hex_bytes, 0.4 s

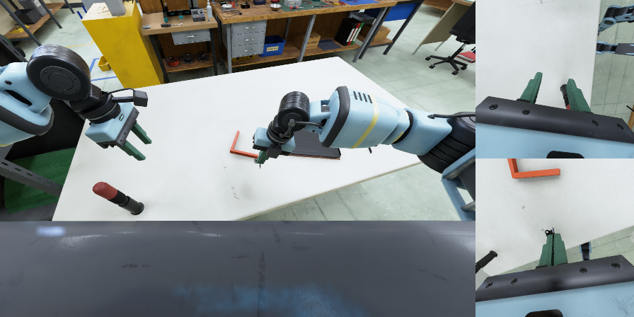R 80 447 297, -24 97 1, 97 24 -7, 1. L -261 346 268, 16 99 0, 1 0 -100, 46. Base. Head 0 56. Camera 1362, 0 83 56, 100 0 0

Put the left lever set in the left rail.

8C29558B856982C861FFF5DA81877081865E7FE942800800800800800
